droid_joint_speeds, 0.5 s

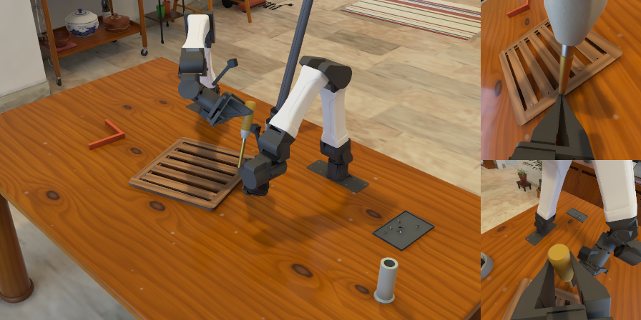R joints 44 22 81 52 34 98, 259 119 237, -40 77 -51, 73 60 33, 31. L joints 1 10 125 43 43 59, 324 146 73, 2 -73 -68, -84 36 -41, 1. Camera 1321 1198 1026, -58 -61 -54, -72 69 -2

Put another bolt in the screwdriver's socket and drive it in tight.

[-0.09, -0.23, 0.53, -0.34, -0.20, -0.47, 0.72, 0.00, 0.00, 0.01, -0.01, 0.00, 0.00, 1.00]
